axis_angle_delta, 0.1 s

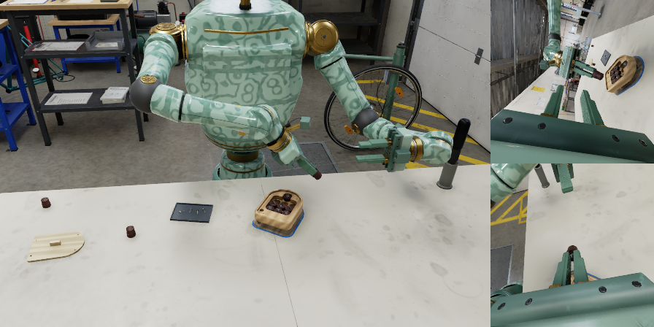R 458 139 162, 0 69 -72, 100 0 0, 7. L 475 269 217, 1 -100 0, 0 0 -100, 32. Camera 1355 -145 756, -84 10 -53, 11 99 0

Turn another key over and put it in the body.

right position: -0.4 -1.5 -1.7; rotation: -1.00 -0.01 0.00 16.6; gripper: 0.4
left position: 0.0 0.0 0.0
